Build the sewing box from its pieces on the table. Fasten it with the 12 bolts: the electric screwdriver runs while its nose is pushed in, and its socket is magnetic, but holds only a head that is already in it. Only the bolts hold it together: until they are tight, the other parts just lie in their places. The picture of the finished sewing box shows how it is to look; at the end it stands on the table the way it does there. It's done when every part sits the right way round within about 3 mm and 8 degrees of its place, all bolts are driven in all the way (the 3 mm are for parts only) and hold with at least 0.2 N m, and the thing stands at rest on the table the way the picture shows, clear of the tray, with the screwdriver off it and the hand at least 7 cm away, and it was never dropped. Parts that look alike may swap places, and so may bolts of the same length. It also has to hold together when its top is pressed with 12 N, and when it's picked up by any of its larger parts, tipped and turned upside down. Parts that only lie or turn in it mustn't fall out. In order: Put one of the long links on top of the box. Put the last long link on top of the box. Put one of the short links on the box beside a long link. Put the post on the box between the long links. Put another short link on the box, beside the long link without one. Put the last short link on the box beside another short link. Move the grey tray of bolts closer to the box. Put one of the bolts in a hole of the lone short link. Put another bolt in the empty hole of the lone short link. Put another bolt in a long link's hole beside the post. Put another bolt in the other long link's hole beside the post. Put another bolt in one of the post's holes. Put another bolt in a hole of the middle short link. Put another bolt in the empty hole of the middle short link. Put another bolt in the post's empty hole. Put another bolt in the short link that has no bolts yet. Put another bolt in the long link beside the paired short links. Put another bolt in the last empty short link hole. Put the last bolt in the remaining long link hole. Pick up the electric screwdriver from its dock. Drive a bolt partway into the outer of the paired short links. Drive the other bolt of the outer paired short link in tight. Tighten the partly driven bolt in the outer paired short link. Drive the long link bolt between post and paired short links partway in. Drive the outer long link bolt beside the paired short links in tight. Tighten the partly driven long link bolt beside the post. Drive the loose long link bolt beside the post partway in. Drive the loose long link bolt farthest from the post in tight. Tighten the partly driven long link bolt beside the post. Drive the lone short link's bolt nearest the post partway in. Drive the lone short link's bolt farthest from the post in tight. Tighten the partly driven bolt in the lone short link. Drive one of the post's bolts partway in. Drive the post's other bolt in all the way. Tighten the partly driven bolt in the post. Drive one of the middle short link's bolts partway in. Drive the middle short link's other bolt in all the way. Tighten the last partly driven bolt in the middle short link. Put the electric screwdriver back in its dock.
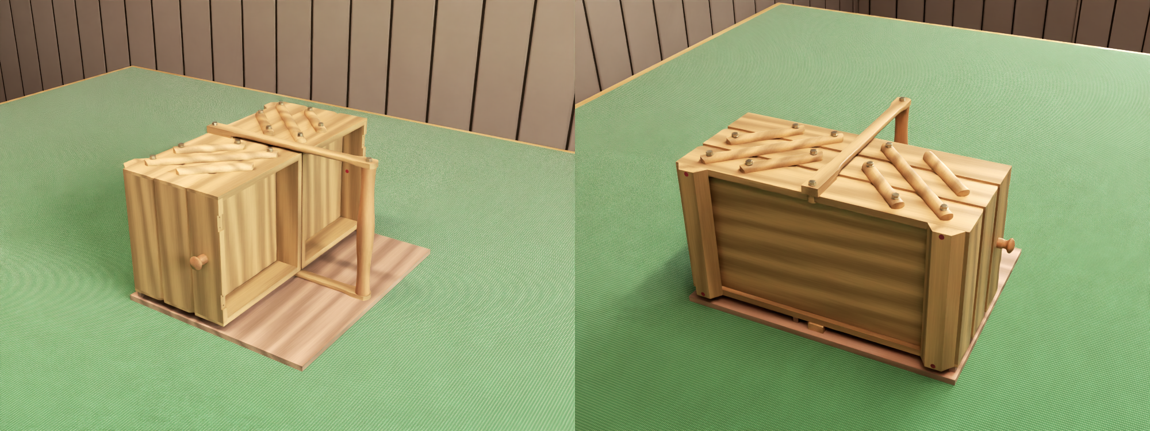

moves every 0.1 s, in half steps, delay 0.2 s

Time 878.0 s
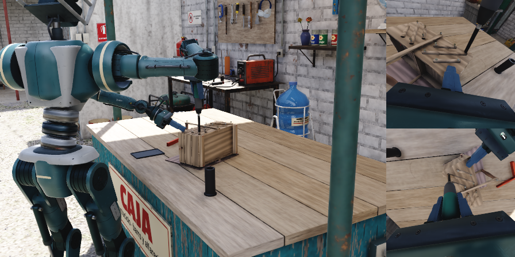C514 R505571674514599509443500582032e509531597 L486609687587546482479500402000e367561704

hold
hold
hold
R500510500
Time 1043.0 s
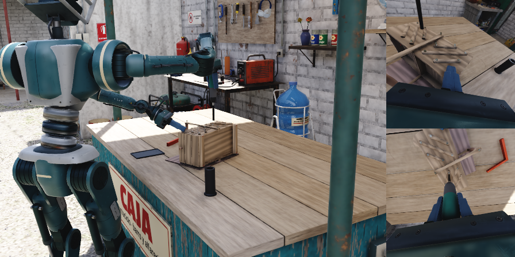C514 R522565707513599509443499582032e507531630 L486609687587546482479500402000e367561704

hold
hold
hold
hold
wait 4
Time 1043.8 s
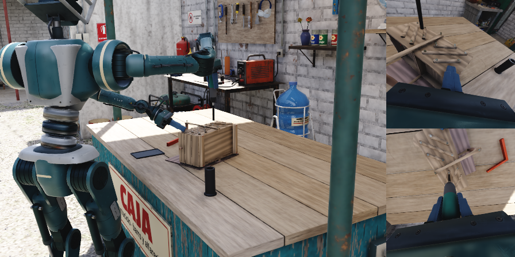C514 R522565707513599509443499582032e507531630 L486609687587546482479500402000e367561704

hold
hold
hold
hold
hold
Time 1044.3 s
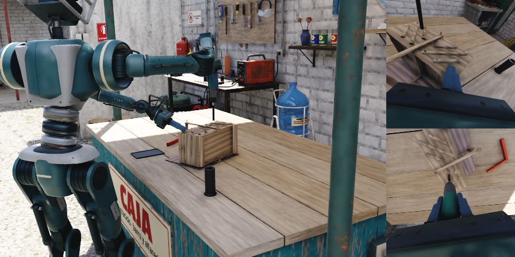C514 R522565707513599509443499582032e507531630 L486609687587546482479500402000e367561704

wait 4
R499500498
R496506498
R496512498
R496516498
R497514497
